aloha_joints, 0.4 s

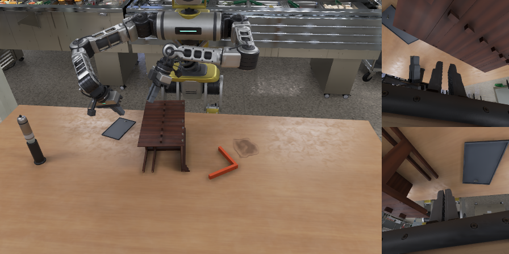R joints 69 58 -74 89 108 -95 41, 399 -266 148, -36 36 -86, -23 -93 -29, 2. L joints 87 9 -86 103 66 -71 38, 412 -127 231, 32 -41 -85, 85 52 7, 12. Torso joints 410. Base. Camera 1437 143 888, -79 -8 -61, -9 100 -1
[1.526, 0.151, -1.509, 1.802, 1.155, -1.233, 0.658, 0.11, 1.201, 1.014, -1.297, 1.551, 1.887, -1.663, 0.708, 0.01, 0.410, 0.000, 0.000, 0.000]

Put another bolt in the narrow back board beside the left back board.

[1.485, -0.028, -1.524, 1.795, 0.862, -1.246, 1.049, 0.11, 1.263, 0.908, -1.292, 1.327, 2.073, -1.808, 1.150, 0.00, 0.417, 0.000, 0.000, 0.000]
